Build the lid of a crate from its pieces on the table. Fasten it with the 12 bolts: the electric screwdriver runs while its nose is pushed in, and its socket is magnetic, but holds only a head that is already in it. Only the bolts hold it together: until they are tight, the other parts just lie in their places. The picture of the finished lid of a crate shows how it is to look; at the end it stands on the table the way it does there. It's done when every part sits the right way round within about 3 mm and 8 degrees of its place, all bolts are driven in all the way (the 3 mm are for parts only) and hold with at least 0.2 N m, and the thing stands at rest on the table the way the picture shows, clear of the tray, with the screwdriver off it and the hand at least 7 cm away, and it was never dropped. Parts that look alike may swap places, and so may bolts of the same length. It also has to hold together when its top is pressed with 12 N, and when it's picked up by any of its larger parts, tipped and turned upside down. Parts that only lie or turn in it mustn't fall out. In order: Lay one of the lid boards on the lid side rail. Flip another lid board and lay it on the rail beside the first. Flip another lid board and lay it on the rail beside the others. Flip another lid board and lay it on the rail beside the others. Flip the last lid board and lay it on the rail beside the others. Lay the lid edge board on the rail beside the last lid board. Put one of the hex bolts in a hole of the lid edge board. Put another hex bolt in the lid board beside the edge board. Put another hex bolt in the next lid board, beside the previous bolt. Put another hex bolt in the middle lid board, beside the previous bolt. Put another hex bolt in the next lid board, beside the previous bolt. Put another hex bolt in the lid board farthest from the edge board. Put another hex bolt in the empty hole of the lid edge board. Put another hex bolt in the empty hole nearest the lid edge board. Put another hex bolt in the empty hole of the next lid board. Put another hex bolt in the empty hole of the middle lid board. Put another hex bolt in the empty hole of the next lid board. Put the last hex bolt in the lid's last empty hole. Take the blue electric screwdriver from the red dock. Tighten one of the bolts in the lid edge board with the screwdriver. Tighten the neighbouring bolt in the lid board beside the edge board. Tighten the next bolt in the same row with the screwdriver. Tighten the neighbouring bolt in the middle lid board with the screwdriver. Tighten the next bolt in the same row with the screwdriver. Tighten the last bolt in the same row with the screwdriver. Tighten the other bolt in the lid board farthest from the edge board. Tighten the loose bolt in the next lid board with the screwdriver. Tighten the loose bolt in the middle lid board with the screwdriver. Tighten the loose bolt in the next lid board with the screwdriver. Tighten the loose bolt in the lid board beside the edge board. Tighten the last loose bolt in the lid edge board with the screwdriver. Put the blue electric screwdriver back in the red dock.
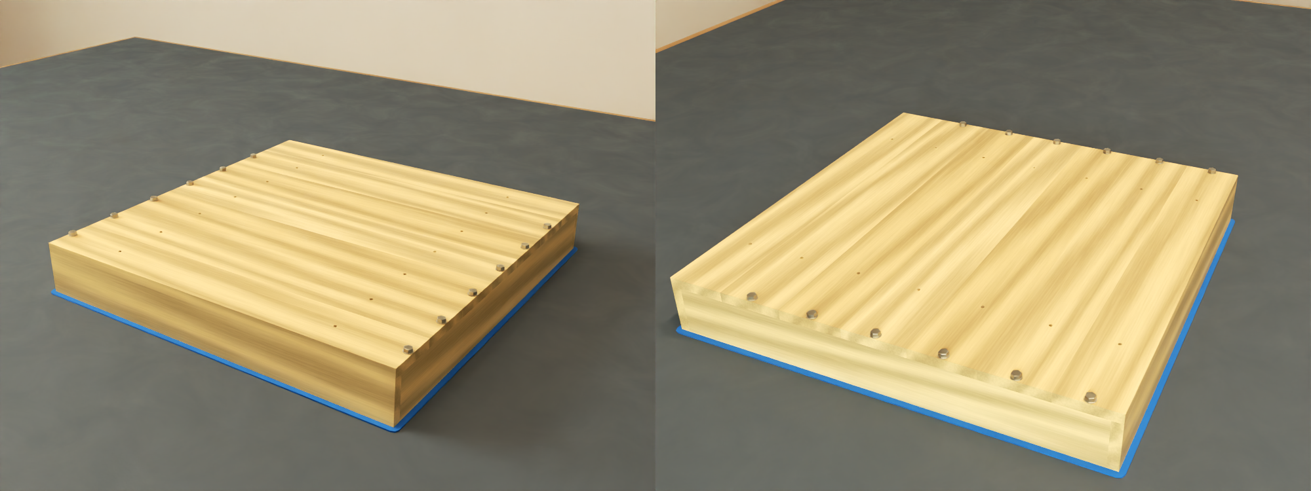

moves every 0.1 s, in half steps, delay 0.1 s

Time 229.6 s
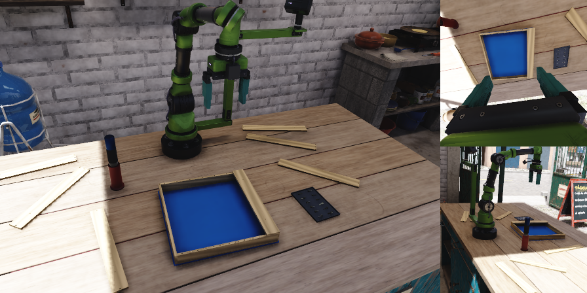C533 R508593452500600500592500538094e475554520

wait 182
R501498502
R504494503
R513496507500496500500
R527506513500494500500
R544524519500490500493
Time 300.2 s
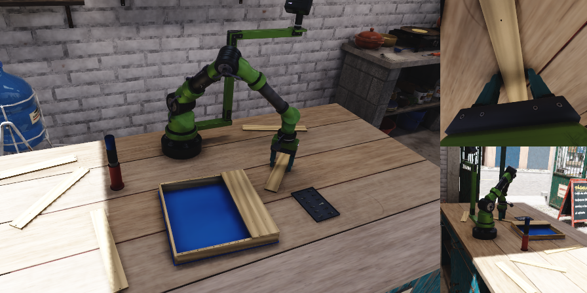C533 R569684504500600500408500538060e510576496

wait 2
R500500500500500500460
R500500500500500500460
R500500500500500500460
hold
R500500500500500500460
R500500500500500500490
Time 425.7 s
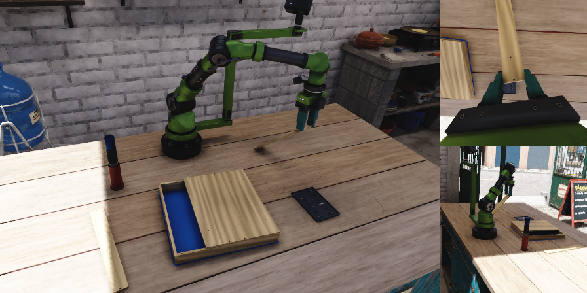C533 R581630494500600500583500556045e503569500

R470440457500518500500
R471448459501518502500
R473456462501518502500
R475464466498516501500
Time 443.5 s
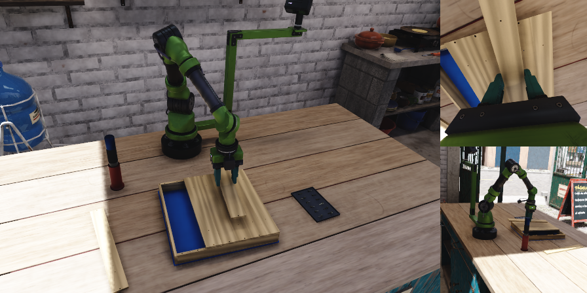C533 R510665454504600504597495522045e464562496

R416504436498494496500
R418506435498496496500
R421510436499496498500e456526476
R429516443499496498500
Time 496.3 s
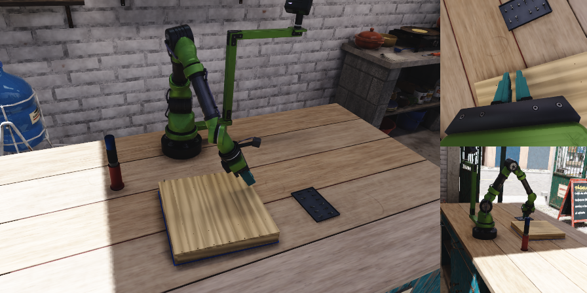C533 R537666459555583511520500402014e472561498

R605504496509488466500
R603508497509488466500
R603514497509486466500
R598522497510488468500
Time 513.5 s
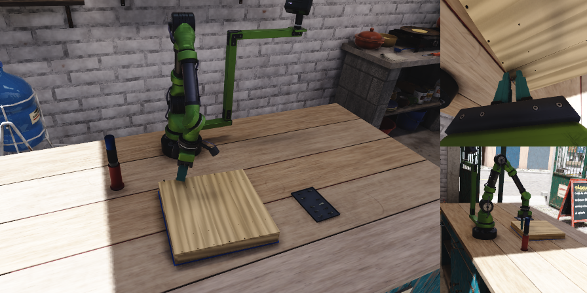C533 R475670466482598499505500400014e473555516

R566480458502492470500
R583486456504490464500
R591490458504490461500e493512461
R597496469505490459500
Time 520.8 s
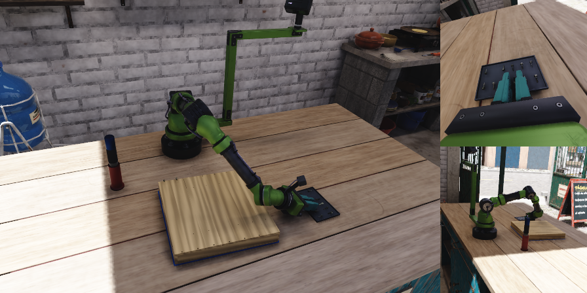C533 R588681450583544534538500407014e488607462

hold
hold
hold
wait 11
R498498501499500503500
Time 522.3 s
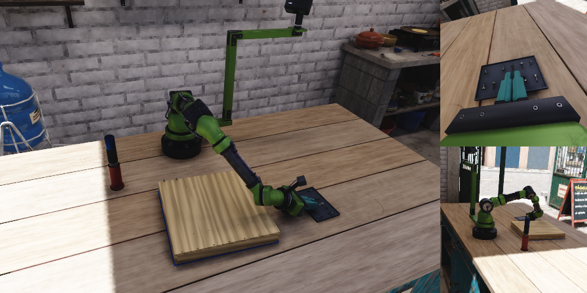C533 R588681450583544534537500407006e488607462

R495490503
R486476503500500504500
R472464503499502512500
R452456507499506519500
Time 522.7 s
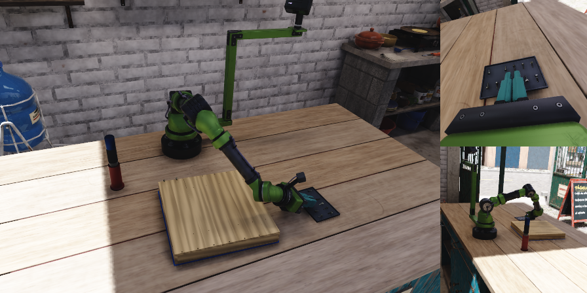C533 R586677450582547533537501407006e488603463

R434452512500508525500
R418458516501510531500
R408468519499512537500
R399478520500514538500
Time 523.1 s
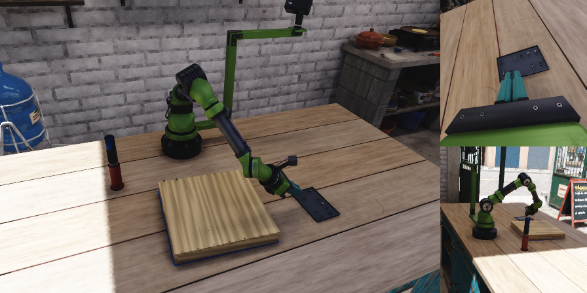C533 R570668453573563527529507405006e483584473

R396488521501514540500
R393494521499514541500e488440572
R391498522499514541500
R389500514498516539500
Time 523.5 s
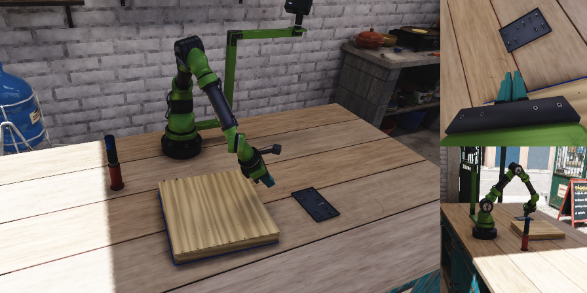C533 R547665457554582519515513402006e480567490

R390502506498514535500
R393502496501512531500
R397502485502512529500
R398502484499512528500
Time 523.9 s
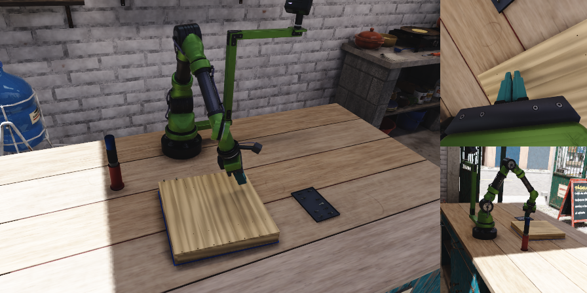C533 R524665458534593514501514401006e478560501

R398502491498514530500
R402502507496516536500
R405504526497518540500
R409504542497518542500
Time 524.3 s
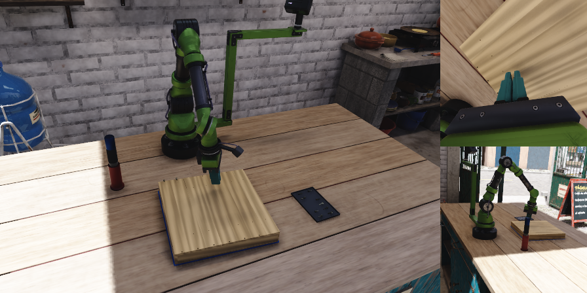C533 R502666458513599509486511401006e476558507

R414502551497518542500
R426502548496516536500
R442504540497512529500
R462506527499508519500
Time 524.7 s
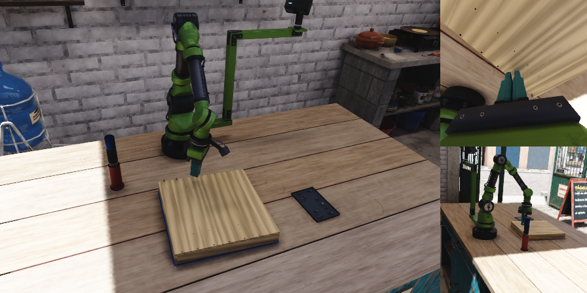C533 R485666468487599506472502404006e475555516

R483506516500504509500
R496504505500502504500
R498502501
hold
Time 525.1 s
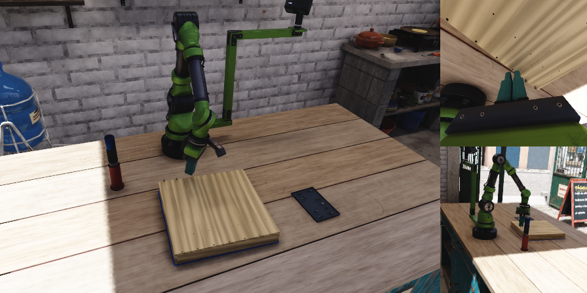C533 R482667470480598506469500405006e475555518

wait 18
R506504499
R511508499
R512512498
R510514497
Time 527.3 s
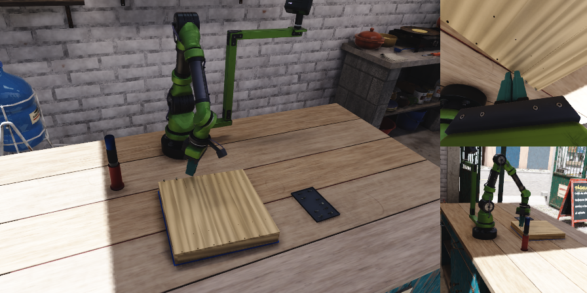C533 R483668470480598507469500405006e476555516

R505514497
R500512500
R500508500
R503504496
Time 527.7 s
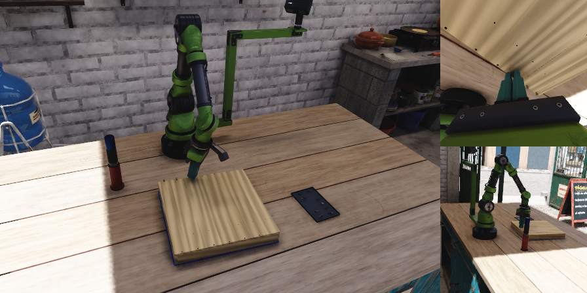C533 R484671470480598507469500405006e478556514

R504502498
R501502502
hold
R497502499
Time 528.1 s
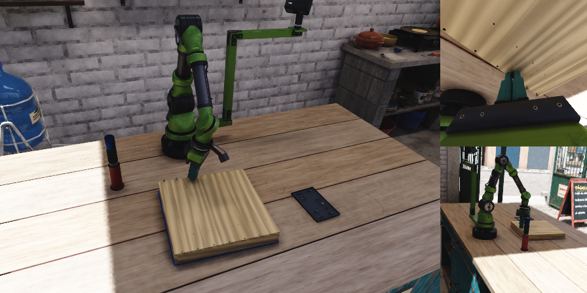C533 R484671470480598506469500405006e478556513

R500502500
R503502501
R501504502
R496504502
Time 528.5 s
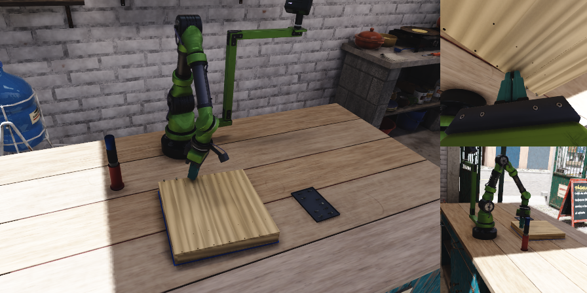C533 R484671470480598506469500405006e478556513

R496506502
R498508501
hold
R500502500
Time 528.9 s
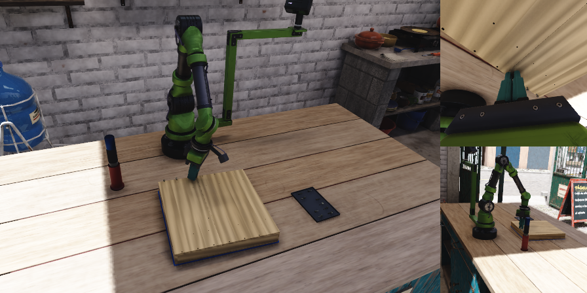C533 R484672470480598506469500405006e478556513

hold
hold
hold
R500500500500500500514
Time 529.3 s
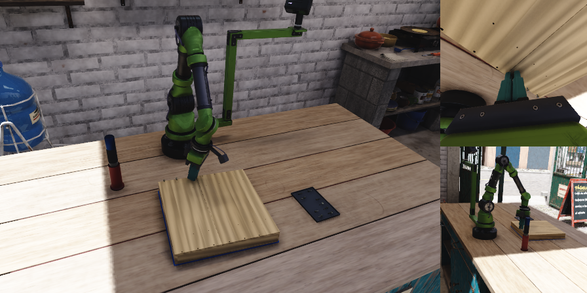C533 R484673470480598506469500405006e478556512

R500500500500500500508
hold
hold
hold
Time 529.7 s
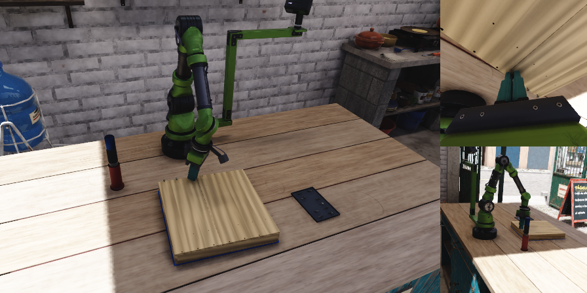C533 R484673470480598506469500405006e478556512

hold
hold
hold
hold
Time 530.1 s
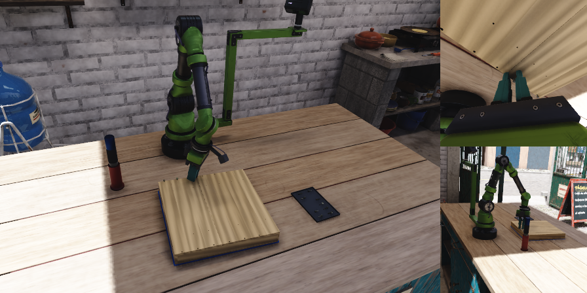C533 R484673470480598506469500405014e478556512

hold
hold
hold
hold
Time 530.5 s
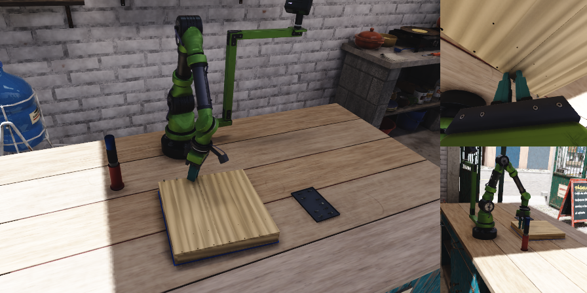C533 R484673470480598506469500405014e478556512

hold
hold
hold
hold
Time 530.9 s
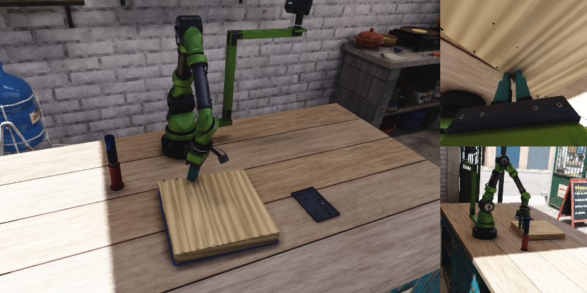C533 R484673470480598506469500405014e478556512

hold
hold
hold
hold
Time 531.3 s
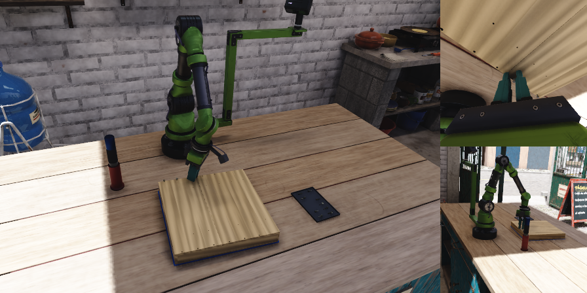C533 R484673470480598506469500405014e478556512

hold
hold
R502496499
R504490498
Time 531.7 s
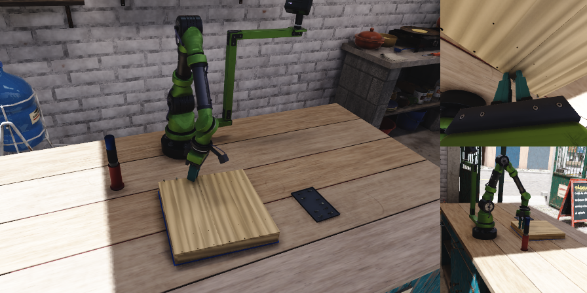C533 R484673470480598506469500405014e478556512

R511482492502496495500
R526478481503492485500
R547476468506488477500
R566478458508482468500
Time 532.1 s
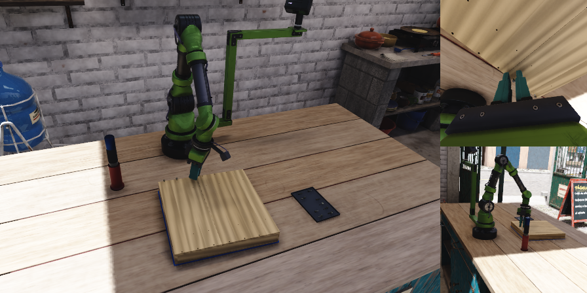C533 R488669467487599507473504404014e477556513

R583484456509478461500
R593490462510478459500
R599496477508480460500
R602500496505482463500
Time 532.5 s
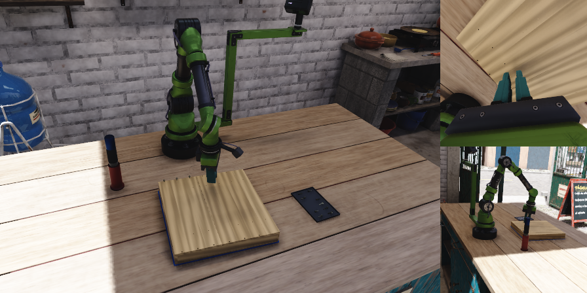C533 R504666459510599513489514402014e478558507

R602500509504482466500e502514470
R605500514503482467500
R607502509504484464500
R611502500503482460500
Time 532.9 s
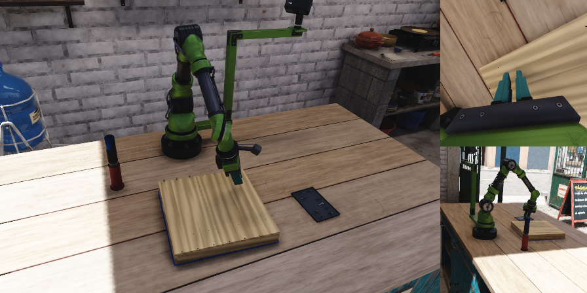C533 R526665460533592520507519402014e479561499

R612502490504480457500
R613502483503480455500
R611506479502482453500e500566419
R607512479502484453500
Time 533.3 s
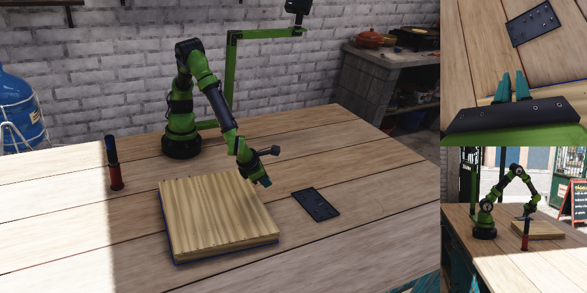C533 R551666458556578529527516405014e481570486

R602518482502484456500
R594526484501486459500
R579534487500490466500
R561536490502494474500
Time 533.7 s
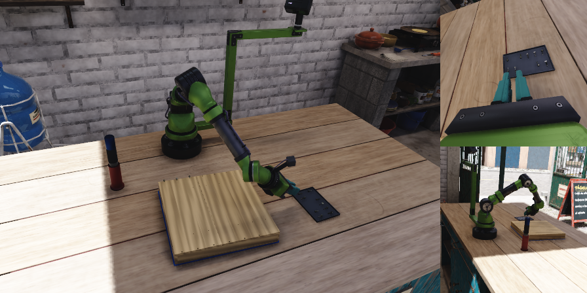C533 R573669453574556538542506410014e483589470

R540530495500496482500
R520522499500498491500
R507514501
R503506501
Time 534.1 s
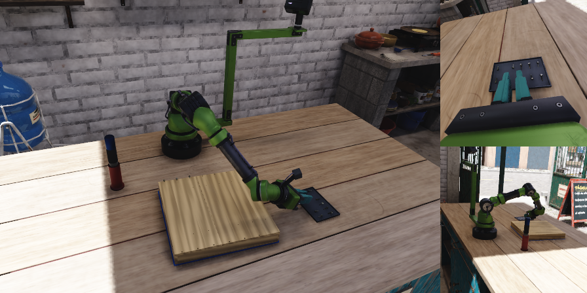C533 R582675452579545541546500411014e486602463

R500502500500500500500
R500500500
hold
hold
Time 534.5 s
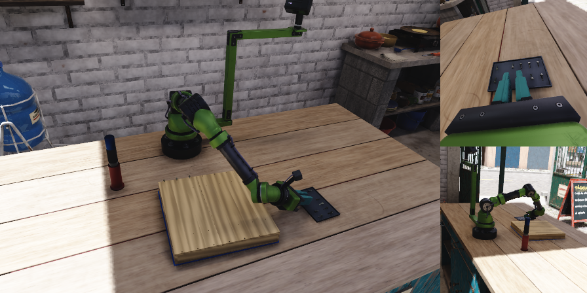C533 R582676452579545542546500411014e486603463

hold
hold
hold
hold
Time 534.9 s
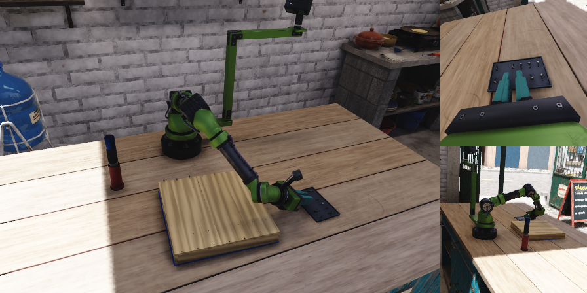C533 R582676452579545542546500411014e486603463

hold
hold
hold
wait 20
R507502505
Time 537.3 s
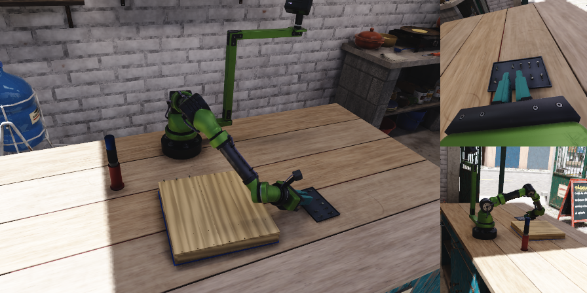C533 R582676452579545542546500411014e486603463

R520502512500504500500
R536504521500506500500
R551504527500508500500
R548508527500508500500
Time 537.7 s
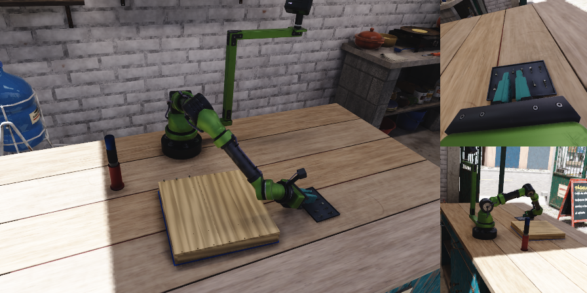C533 R588677455580545539544500410014e488603464

R536512521500508500500
R521516514
R508516507
R502512499
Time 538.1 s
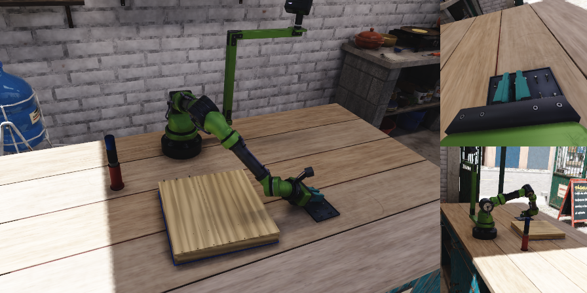C533 R595679459582545536540500408014e493605464

R501506497
R499504498
hold
hold
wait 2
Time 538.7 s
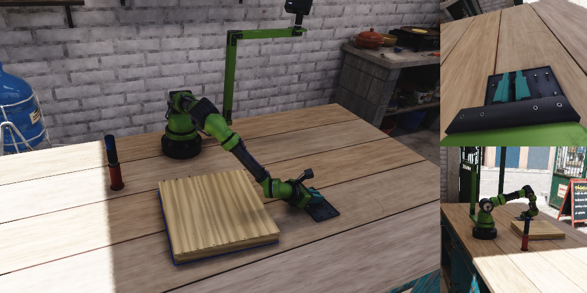C533 R595681459582544536540500408014e493606464

R500502500500500500486
hold
hold
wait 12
R496494502
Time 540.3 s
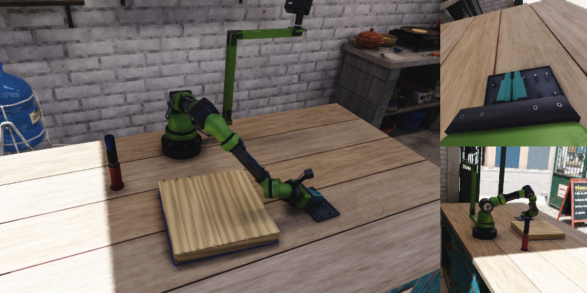C533 R595681459582544536540500408006e493606464

R493484504500500504500
R480468504498502510500
R463456506497504515500
R438452508497506524500
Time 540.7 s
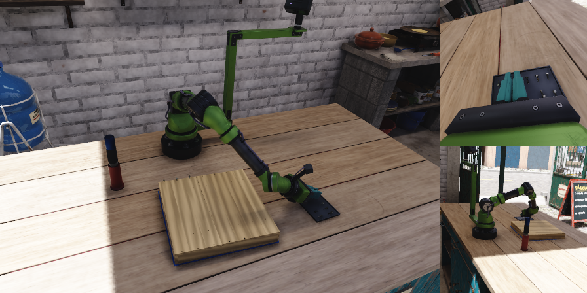C533 R590674460580550534538502407006e491596467

R418454512497508533500
R404462515497510538500
R398474516497510540500
R392488514495510541500
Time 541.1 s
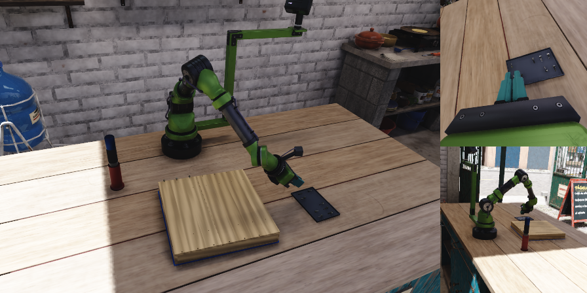C533 R573667462568568527531507405006e487579478

R388496515496512543500
R388498515496512543500
R388500512496512543500
R389502505496512539500
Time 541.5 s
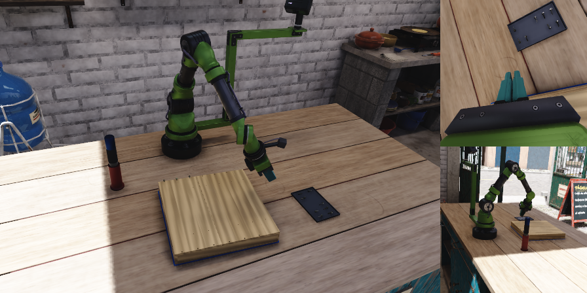C533 R549665465547586519519511402006e485564496

R391502495495512537500
R395502486496510534500
R395502481496510534500
R393502496495512537500
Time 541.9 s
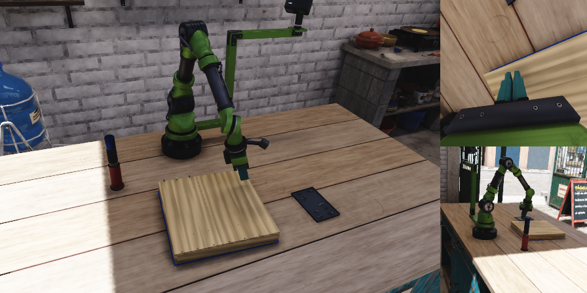C533 R526666464524596512507511401006e482559506

R392502514494514540500
R397500532491516543500
R405500544491516543500
R424502540492512536500
